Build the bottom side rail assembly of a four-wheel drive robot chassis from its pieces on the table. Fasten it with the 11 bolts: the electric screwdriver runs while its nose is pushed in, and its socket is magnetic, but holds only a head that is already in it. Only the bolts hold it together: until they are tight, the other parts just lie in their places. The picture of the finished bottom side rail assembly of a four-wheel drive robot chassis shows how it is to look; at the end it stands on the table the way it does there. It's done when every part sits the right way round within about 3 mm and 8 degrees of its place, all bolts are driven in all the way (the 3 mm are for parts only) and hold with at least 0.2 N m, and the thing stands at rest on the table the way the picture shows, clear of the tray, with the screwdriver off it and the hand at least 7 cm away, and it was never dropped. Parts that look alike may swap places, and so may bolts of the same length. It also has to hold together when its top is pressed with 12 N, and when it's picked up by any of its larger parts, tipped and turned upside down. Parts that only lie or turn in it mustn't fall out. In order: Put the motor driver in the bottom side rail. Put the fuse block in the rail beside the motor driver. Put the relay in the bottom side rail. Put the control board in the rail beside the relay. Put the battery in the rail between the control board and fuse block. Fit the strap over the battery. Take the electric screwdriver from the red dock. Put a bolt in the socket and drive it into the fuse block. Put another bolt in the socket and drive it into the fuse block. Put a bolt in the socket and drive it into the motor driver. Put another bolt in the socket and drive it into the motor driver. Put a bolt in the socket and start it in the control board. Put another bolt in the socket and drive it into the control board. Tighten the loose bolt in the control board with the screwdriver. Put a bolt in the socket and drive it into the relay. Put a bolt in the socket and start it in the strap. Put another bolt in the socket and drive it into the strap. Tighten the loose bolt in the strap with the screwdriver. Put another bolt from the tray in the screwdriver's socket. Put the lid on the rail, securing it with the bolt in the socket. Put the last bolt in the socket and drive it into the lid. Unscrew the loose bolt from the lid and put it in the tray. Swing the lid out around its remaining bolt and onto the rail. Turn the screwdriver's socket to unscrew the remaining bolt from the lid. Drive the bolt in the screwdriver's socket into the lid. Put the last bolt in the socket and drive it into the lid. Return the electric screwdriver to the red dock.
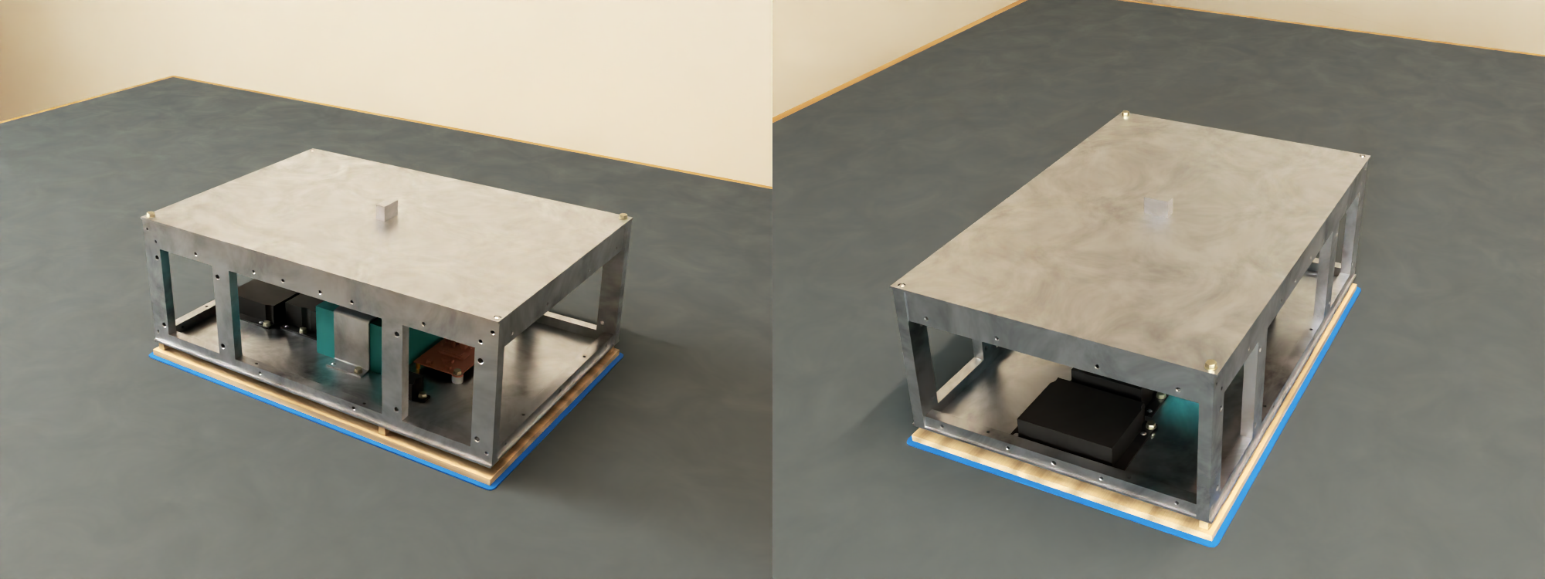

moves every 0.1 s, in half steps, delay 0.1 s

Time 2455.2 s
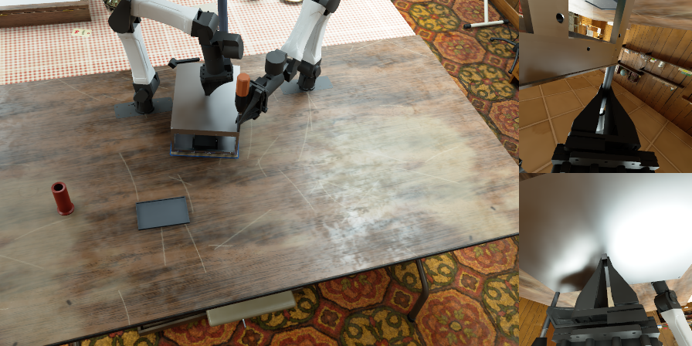C551 R484793563520598498499502600007 L511788527445502417583502445009

hold
hold
hold
hold
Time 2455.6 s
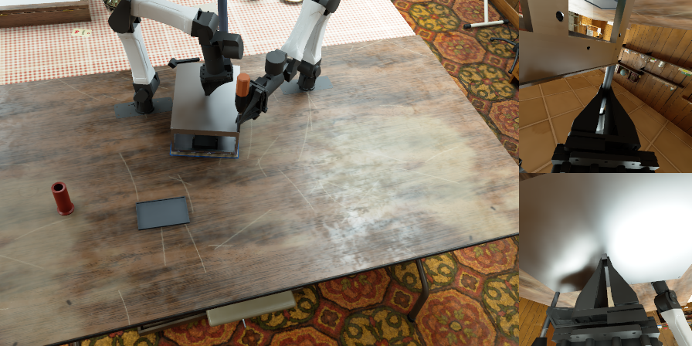C551 R484793563520598499499502600007 L511788527445502417583502445009

hold
hold
hold
L498458495
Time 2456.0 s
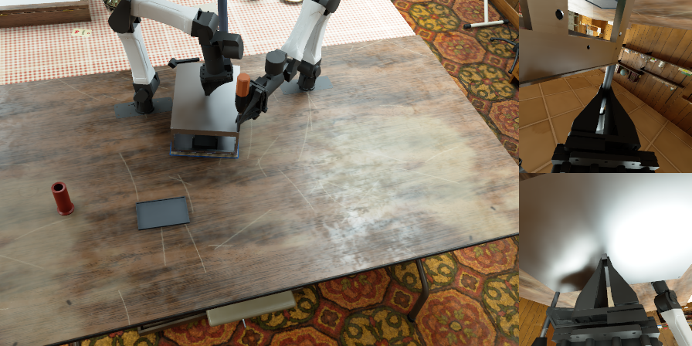C551 R484793563520598499499502600007 L511787527445502417583503445009

hold
hold
hold
hold
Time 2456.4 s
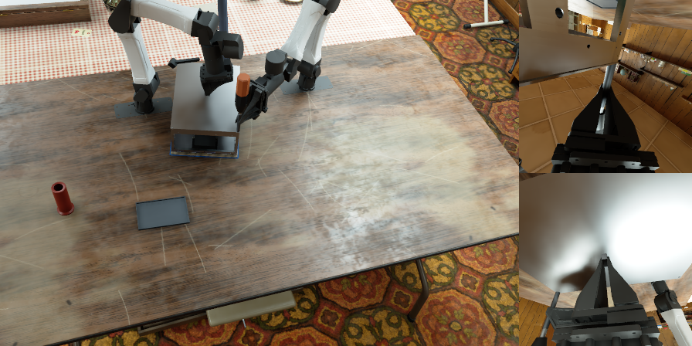C551 R484793563520598499499502600007 L511787527445502417583503445009

hold
hold
hold
hold
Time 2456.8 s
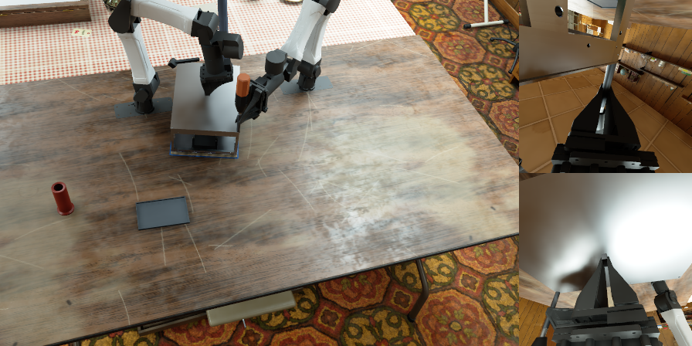C551 R484793563520598499499502600007 L511787527445502417583503445009

hold
hold
hold
hold
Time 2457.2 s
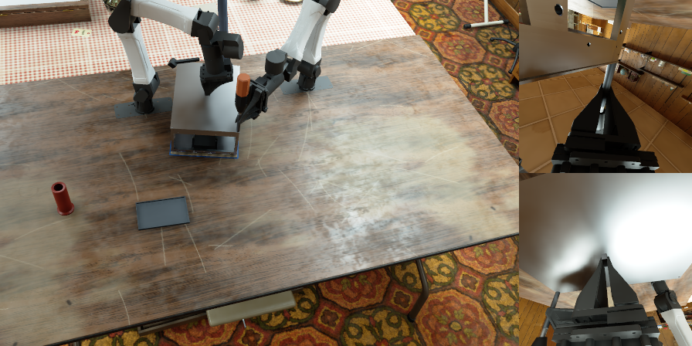C551 R484793563520598499499502600007 L511787527445501417583503445009

hold
hold
hold
hold
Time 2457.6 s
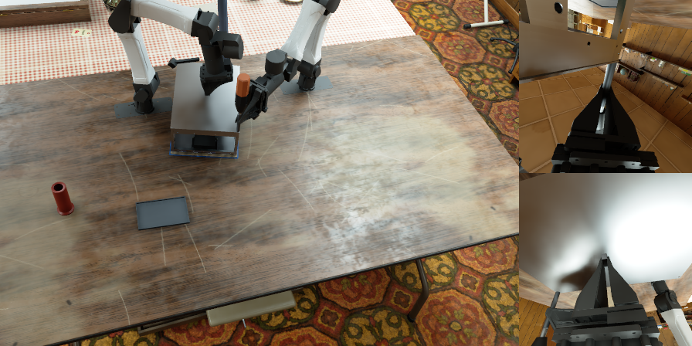C551 R484793563520598499499502600007 L511787527445501417583503445009

hold
hold
hold
hold
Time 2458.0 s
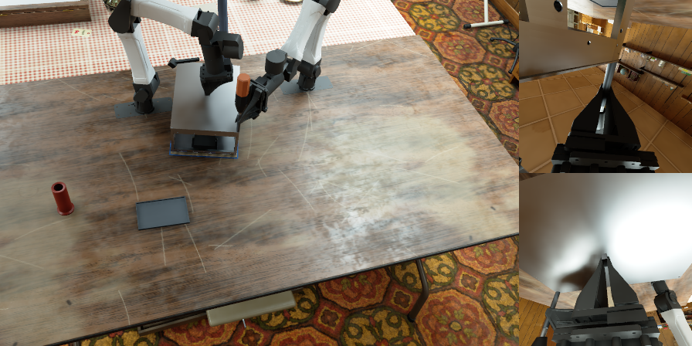C551 R484793563520598499499502600007 L511787527445501417583503445009

hold
hold
hold
hold
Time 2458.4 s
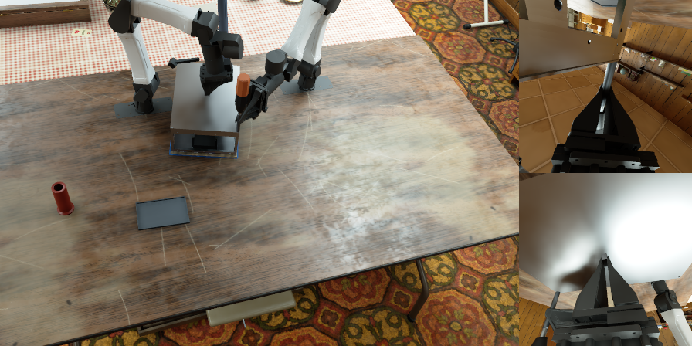C551 R484793563520598499499502600007 L511787527445501417583503445009

hold
hold
hold
hold
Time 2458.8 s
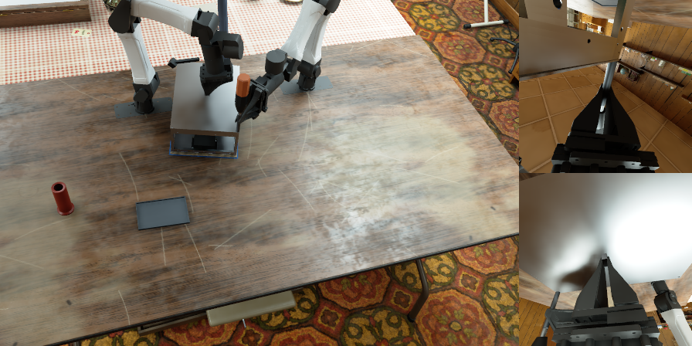C551 R484793563520598499499502600007 L511787527445501417583503445009

hold
hold
hold
hold
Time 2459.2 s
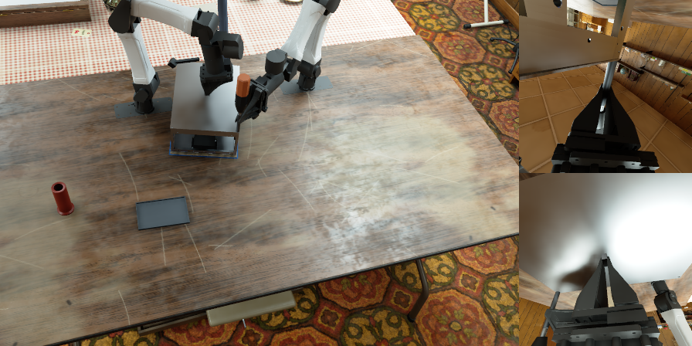C551 R484793564520598499499502600007 L511786527445500417583503445009

hold
L500474496490498502500
R521486493497498487500 L500484496494498499500
L502490496496500498500
